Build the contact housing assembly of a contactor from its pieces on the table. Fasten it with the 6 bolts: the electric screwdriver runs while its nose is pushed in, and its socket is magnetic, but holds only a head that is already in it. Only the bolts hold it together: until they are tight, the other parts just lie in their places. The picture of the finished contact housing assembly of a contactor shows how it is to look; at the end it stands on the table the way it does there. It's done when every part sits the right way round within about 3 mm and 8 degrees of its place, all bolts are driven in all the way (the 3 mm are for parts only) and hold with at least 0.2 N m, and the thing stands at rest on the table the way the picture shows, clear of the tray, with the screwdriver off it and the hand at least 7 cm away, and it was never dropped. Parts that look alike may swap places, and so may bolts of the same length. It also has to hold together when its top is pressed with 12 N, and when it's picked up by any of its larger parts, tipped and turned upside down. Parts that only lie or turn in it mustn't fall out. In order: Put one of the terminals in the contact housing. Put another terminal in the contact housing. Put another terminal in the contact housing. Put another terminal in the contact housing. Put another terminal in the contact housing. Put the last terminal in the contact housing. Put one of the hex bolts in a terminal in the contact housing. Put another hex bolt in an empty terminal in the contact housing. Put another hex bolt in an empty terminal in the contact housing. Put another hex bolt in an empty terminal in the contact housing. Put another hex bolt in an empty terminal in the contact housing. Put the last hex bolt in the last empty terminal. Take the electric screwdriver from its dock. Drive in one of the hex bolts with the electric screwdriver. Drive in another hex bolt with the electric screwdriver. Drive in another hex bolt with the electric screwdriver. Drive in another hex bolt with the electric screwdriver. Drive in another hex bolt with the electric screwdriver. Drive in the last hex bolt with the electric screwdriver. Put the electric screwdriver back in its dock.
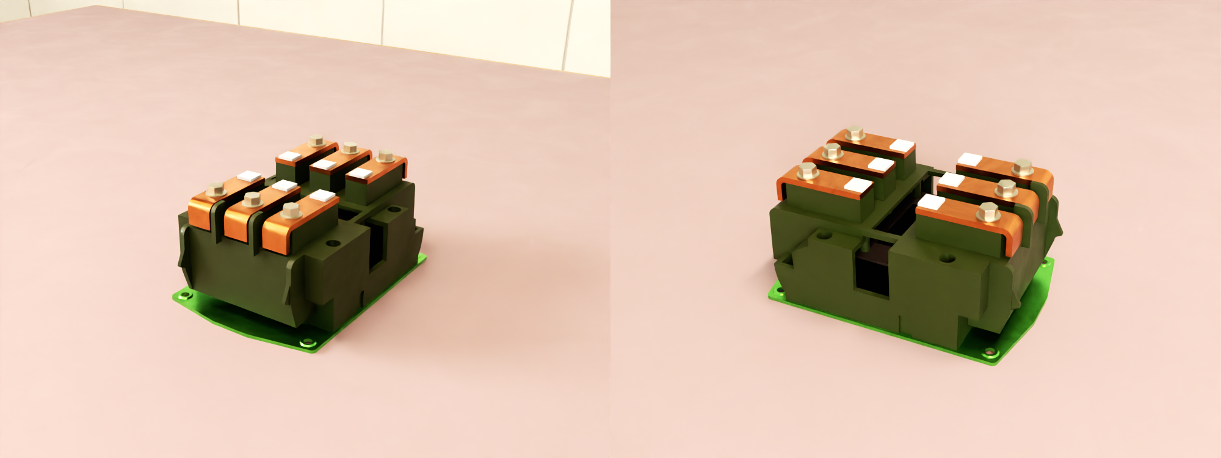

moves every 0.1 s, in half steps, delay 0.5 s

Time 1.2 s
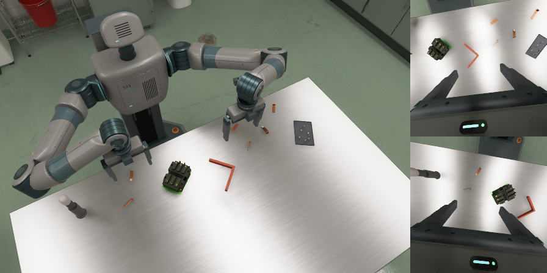C558 R432750367500600500588500548128e359720347 L536741405500600500587500548128e570711473

R499498502 L499498502
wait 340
R499494502 L497492501
R499482502 L497482501e499486497
R499468502e500472500 L498466504e499470497
R496452503e500456500 L498452504e501454498
R496442503e500444500 L498442504e501444498
R496430503e501434498 L499432502e500434496
R499422502e501426498 L499424502e500426496
R499416502e502420496 L499416502e501420494
R499414502e503416495 L496412503e503414495
R499414502e503416495 L496412503e506414494
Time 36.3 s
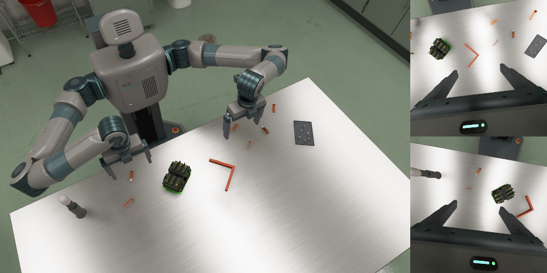C558 R432744367500600500588500548128e359713347 L536735405500600500587500548128e570703473

R499418502e502420492 L497416501e508416493
R499424502e503424490 L499424502e512422491
R499432502e502432488 L499432502e515430490
R499442502e503444486 L499444502e516440491
R496456503e501456485 L497456501e517454489
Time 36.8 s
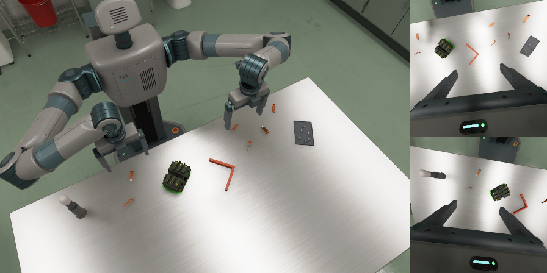C558 R432726367500600500588500548128e359695348 L536717405500600500587500548128e569686473

R496472503e501472485 L497472501e517468489
Le516484491
Re504496489 L499494502
R499498502 Le508500493
hold
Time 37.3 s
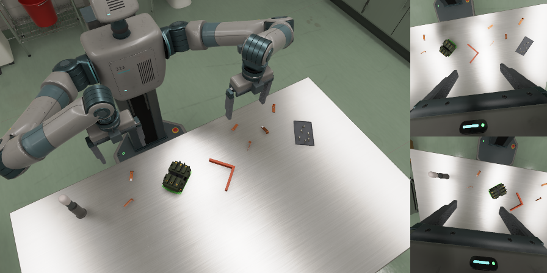C558 R432711367500600500588500548128e359681348 L536702405500600500587500548128e568672474

hold
hold
hold
hold
B500501500
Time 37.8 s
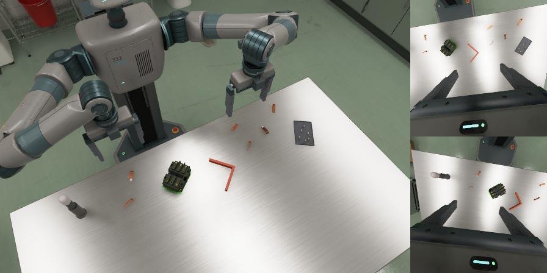C558 R432709367500600500588500548128e359679347 L536700405500600500588500548128e570670473

B496508500
B490520500
B483534499
B478544500
B475550500
B476549500
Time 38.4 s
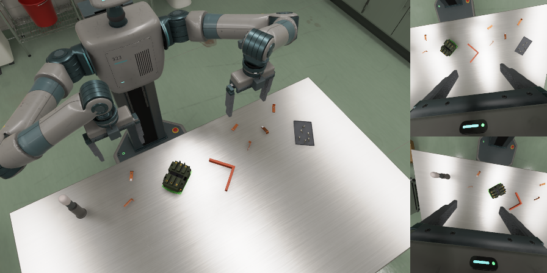C558 R432709367500600500588500548128e360679348 L536700405500600500587500548128e571670474

B479543499
B484532500
B491519500
hold
hold
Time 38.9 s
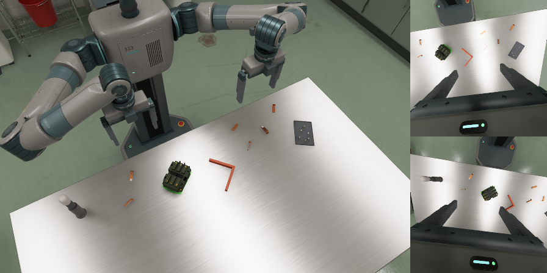C558 R446708388500600500587500548128e375679369 L550699426500600500587500548128e586670495

hold
hold
hold
hold
L498498504
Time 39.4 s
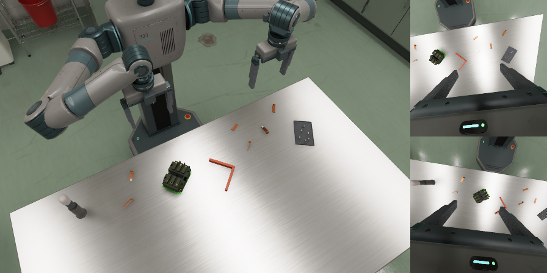C558 R453709398499600500588500548128e380679377 L557700435500600500588500548128e591670502

hold
hold
hold
hold
hold
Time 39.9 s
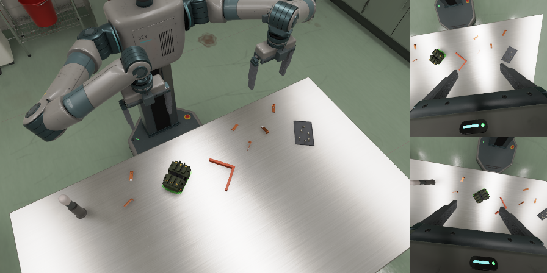C558 R453708398500600500588500548128e381679377 L557699436500600500588500548128e591670503

hold
hold
hold
hold
hold
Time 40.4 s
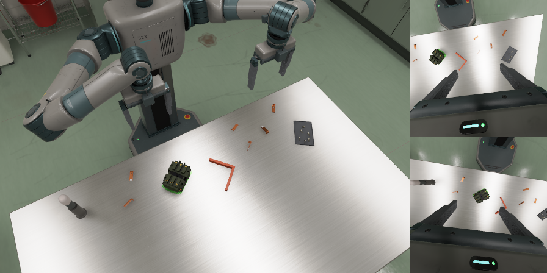C558 R453709397500600500588500548128e380679377 L557700435500600500588500548128e591670503

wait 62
R497500501500500500494
R490518501502502501500e483500502
R482544499502506501490e458494507
R467572498504510500500e432490511
R456590497506514501490e417492514
R450604496509516500500e418514512
R447612496509516500491
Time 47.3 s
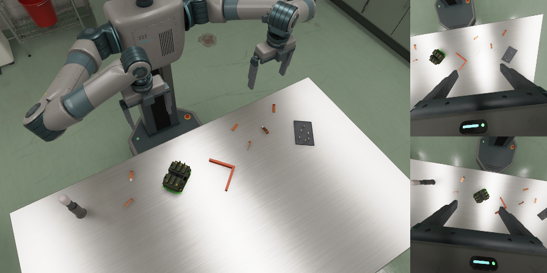C558 R453709397500600500588500548122e380679377 L557700435500600500588500548128e591670503

R448616495508516502500
R449614493508516502490
R451614494508516502500
R451616498508516502490e444562515
R450616500508516502500
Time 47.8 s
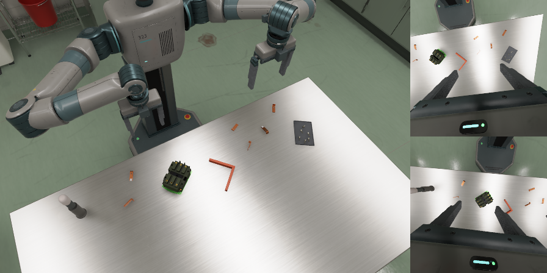C558 R445727396498600505592499540093e363680380 L557699435500600500588500548128e591669503

R449616502506516501490
R452618501506516501500
R454618500506516501490
R454618497508516502500
R451614498508516502490
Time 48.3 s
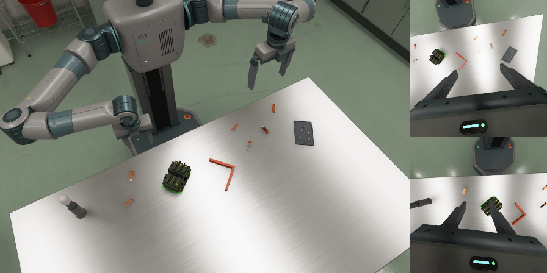C558 R435753395498599512596499528073e350695382 L557699435500600500588500548128e592669503

R451612498508516502500e465540522
R451612498505516503491
R453612499505516503500
R455608498505516503500
R465598501504512500500
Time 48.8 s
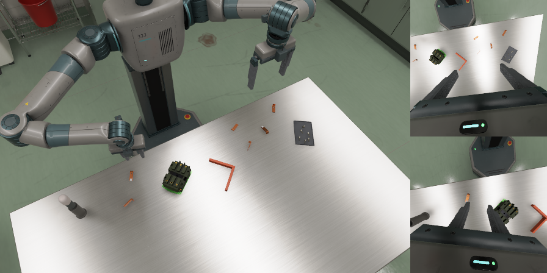C558 R424780394498598518599499516043e340708388 L557699435500600500588500548128e592669503

R478584502503508499500
R490554501
R497526501500502500503
hold
R501498503497500501495
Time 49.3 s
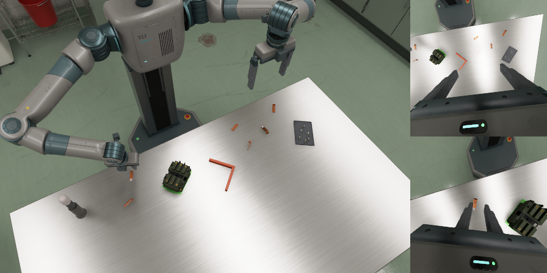C558 R414805394499597524600500504034e334716393 L557699435500600500588500548128e591670503

hold
hold
R500498500
hold
hold
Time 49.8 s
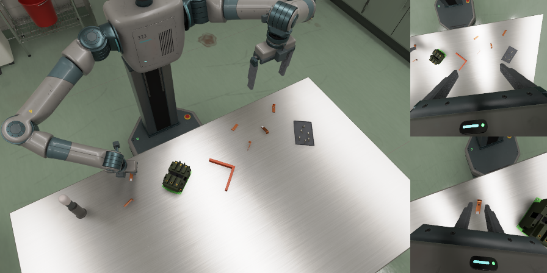C558 R412814394499597525600500501035e334719393 L557699435500600500588500548128e591670503

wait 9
R499500502500500500497
R500506500
R500514500501500498496
R501518498
R500518500500498500497
R500518500
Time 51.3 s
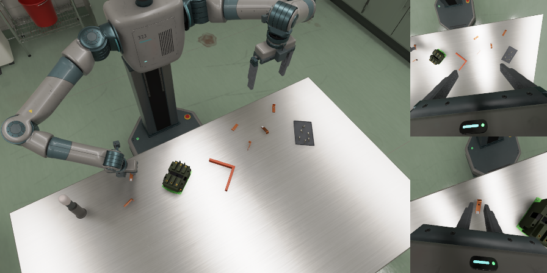C558 R412814394499597524600500501031e334719393 L557699435500600500588500548128e591670503

R502516501500500500500
R500514500
R499512502
R499508502
R501506503500500500494
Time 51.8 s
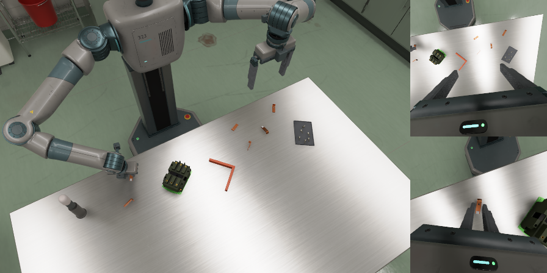C558 R412818393499597525600500502022e335721393 L557699435500600500588500548128e591670503

hold
hold
R499498502500500500494
hold
hold
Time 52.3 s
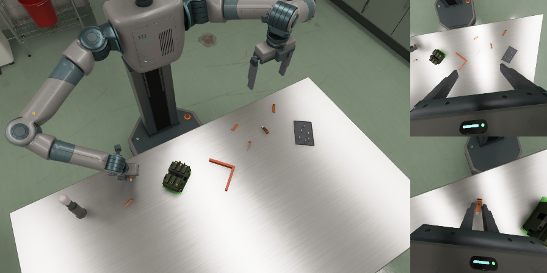C558 R412821393500597525600500502022e335723393 L557699435500600500588500548128e591670503

hold
R499498502500500500495
hold
hold
hold
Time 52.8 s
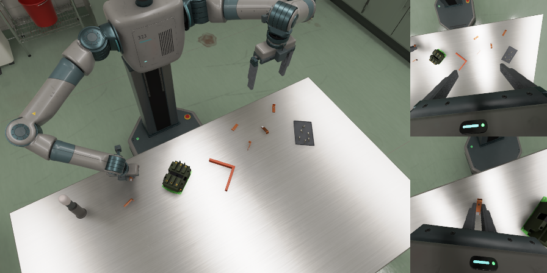C558 R412821393500597525600500502014e335723393 L557699435500600500588500548128e591670503

hold
Re492546519
R501498503
hold
hold
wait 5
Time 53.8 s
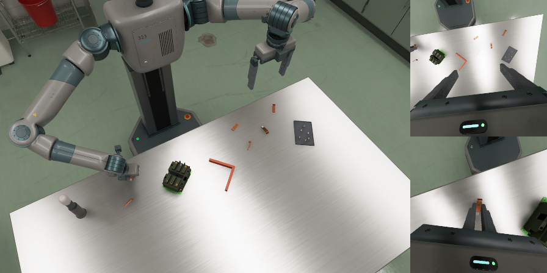C558 R412821393500597525600500502014e334728396 L556699435500600500588500548128e591670503

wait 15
R499496502
R499482502
R502464501
R514444503497502501500
R529434505496506503500
R560432508492512502500
R585436512489518503500
R604440514486522504500
